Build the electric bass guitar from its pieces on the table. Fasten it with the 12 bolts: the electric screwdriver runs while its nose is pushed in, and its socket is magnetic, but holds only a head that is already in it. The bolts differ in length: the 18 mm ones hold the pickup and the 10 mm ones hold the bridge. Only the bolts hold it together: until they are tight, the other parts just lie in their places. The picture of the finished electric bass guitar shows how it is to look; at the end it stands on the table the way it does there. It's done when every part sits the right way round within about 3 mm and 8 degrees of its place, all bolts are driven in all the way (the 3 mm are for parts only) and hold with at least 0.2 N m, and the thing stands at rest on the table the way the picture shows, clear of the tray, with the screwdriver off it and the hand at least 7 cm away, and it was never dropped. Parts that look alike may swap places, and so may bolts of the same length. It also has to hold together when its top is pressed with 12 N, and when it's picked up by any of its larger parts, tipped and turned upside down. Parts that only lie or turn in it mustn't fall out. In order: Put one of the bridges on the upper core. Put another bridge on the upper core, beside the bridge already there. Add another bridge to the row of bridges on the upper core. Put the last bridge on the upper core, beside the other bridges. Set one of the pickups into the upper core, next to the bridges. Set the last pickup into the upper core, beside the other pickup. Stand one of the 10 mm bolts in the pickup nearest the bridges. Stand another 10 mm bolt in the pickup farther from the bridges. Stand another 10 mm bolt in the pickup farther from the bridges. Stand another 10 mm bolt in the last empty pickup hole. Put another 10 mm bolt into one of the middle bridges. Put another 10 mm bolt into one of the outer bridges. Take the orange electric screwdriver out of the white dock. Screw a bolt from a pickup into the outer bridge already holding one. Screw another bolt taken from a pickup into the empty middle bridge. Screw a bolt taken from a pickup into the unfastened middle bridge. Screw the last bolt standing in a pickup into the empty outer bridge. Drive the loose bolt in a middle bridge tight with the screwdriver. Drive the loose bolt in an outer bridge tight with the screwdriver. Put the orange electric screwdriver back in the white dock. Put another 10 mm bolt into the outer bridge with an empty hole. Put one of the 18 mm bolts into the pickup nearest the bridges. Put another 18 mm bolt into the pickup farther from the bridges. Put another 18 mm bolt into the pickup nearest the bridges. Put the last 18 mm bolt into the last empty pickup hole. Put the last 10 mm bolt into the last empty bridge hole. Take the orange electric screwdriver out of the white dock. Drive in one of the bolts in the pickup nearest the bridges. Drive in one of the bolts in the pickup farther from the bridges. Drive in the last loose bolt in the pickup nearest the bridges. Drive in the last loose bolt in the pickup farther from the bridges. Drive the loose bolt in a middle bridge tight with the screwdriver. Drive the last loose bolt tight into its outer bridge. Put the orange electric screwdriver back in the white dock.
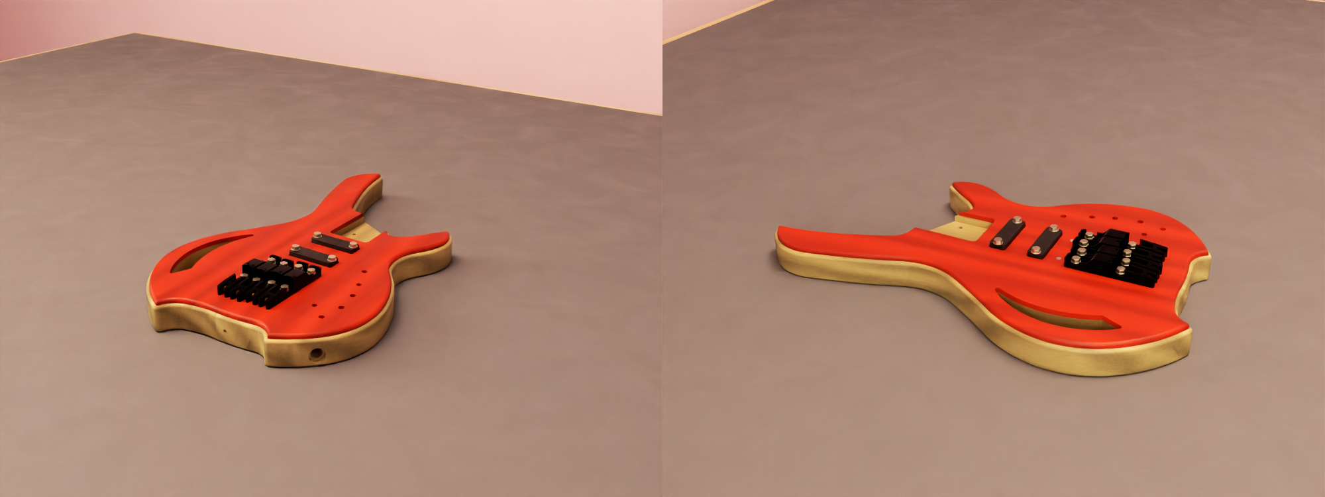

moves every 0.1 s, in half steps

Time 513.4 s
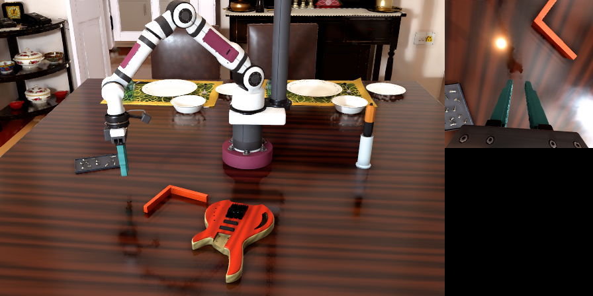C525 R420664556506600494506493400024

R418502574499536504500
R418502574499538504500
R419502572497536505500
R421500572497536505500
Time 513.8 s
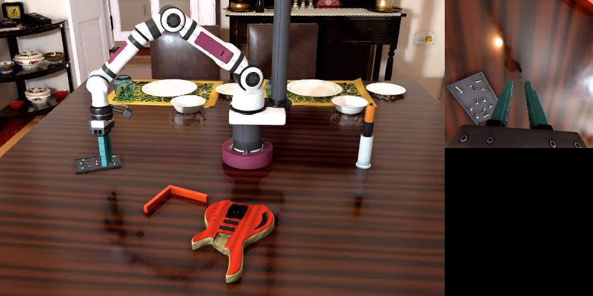C525 R403664571502599490480490402024

R425500569497534505500
R428500565497532505500
R437500555497528505500
R448500548499524504500
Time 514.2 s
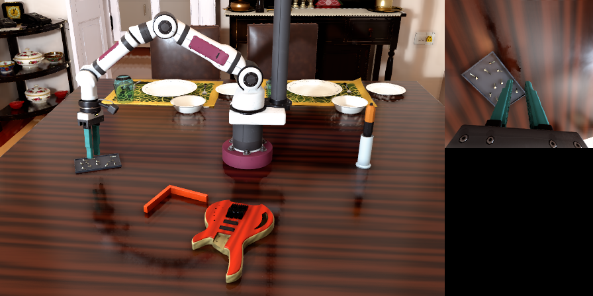C525 R390664584498599487460487409024

R459500540499520504500
R468500531499516504500
R477500521499510504500
R486500514500506502500
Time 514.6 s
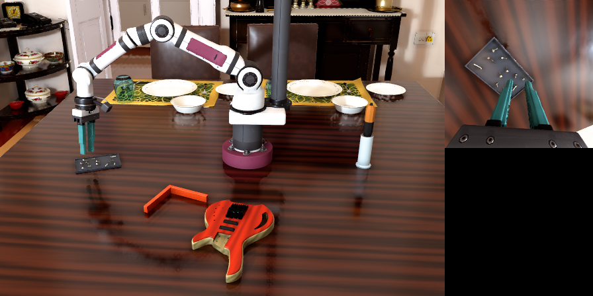C525 R384664590495599486452485414024

R493500507500504502500
hold
hold
hold
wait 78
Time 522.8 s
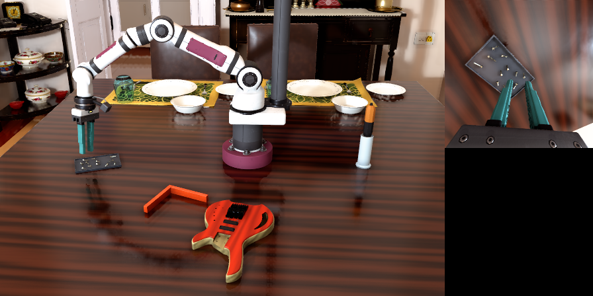C525 R383664591494599487450485414024

R502502500500500500488
R504508497
R506516497
R508522497
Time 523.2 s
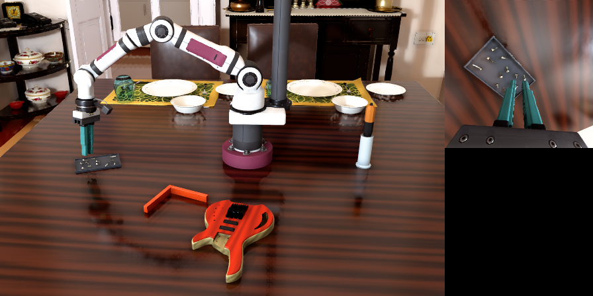C525 R384666590494599487450485414012

R508526497
R510526497
R510522497
R508518497
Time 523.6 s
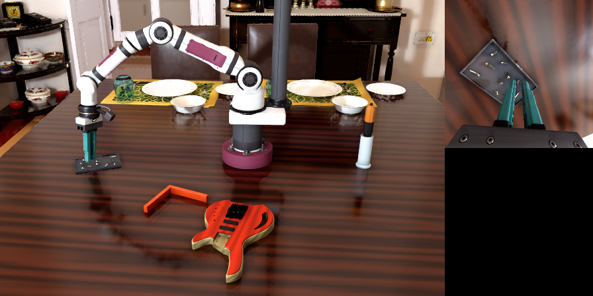C525 R386671590494599487450485414012

R506514497
R502510498
R500506498
R500502500
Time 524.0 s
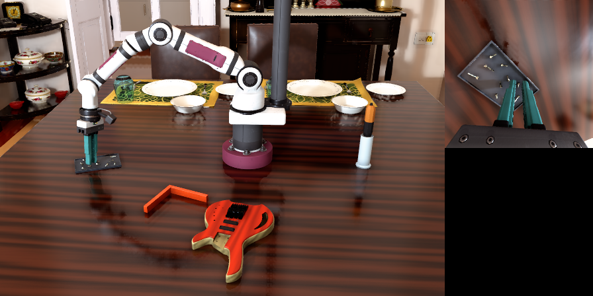C525 R387673589494599487450485414012

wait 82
R500502498
R499506496
R499510496500500498500
R500514498
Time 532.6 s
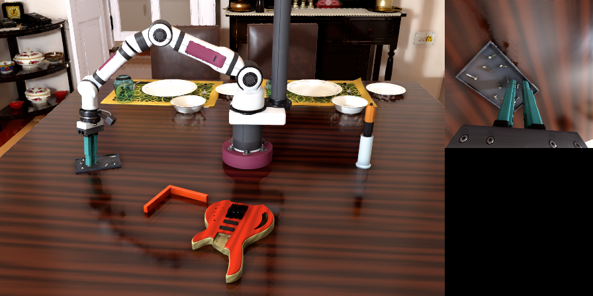C525 R386674589494599487450485414012

R500516500
R500512502
R500508502
hold
